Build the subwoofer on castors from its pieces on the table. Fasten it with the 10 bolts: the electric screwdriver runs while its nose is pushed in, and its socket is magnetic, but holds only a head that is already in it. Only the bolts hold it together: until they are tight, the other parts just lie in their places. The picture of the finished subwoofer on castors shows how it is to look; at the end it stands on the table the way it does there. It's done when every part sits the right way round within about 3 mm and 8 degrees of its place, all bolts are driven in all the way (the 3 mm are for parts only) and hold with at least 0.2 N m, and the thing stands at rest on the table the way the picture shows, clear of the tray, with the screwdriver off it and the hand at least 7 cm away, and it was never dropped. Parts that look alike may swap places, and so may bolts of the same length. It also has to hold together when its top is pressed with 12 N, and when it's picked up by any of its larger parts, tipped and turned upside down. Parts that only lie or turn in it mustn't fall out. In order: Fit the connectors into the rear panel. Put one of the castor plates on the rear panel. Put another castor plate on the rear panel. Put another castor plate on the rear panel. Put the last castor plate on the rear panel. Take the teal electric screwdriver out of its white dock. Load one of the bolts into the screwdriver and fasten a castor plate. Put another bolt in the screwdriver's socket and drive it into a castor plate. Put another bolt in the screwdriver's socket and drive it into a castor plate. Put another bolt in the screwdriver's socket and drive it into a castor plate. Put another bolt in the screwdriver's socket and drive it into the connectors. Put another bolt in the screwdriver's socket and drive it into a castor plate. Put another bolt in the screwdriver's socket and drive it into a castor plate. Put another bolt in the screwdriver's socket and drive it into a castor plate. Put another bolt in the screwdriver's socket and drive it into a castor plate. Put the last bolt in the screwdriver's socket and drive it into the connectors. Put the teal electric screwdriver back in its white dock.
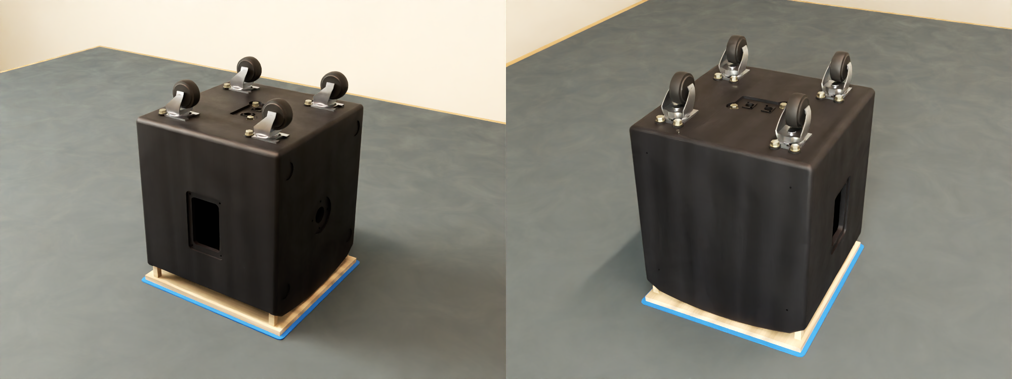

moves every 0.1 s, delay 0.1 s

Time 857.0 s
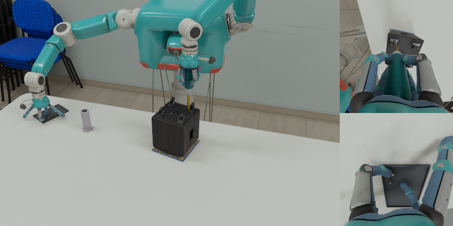C533 R343728596500600500494500600028t500479611i596500609m500521611r406500611e368642655 L518653545500600500545500411026t500520622i520500622m500480622r479500622e572561577

R500498505 Li459503463m502540467r540503467
R500499505 Li459503463m502540467r540503467
Li459503463m502540467r540503467
Li459503463m502540467r540503467
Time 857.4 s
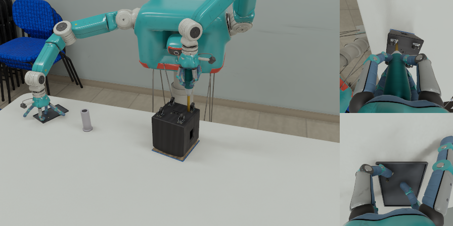C533 R343728598500600500494500600028t500479611i596500609m500521611r406500611e368641656 L518653545500600500545500411026t500520622i520500622m500480622r479500622e572561577

Li459503463m502540467r540503467
Li459503463m502540467r541503467
Li459503463m502540467r541503467
Li459503463m502540467r541503467
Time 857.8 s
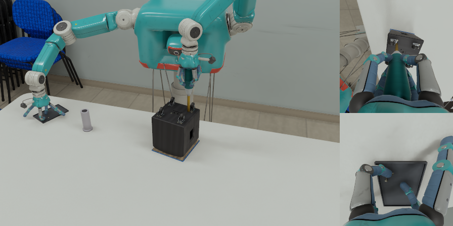C533 R343728598500600500494500600028t500479611i596500609m500521611r406500611e368641656 L518653545500600500545500411026t500520622i520500622m500480622r479500622e572561577

Li459503463m502540467r541503467
Li459503463m502540467r541503467
R500496500 Li459503463m502540467r541503467
R500494499 Li459503464m502540467r541503467
